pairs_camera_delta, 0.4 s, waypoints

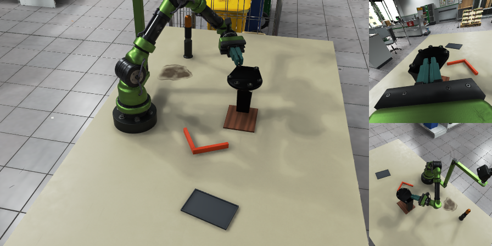R 202 -234 1407, 18 72 -67, -98 11 -14, 6. Camera 898, -1 -79 -61

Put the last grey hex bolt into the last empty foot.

position x=+0 y=+1 z=+1 rotation rx=+0.5 ry=+0.4 rz=+0.3 grip=-3
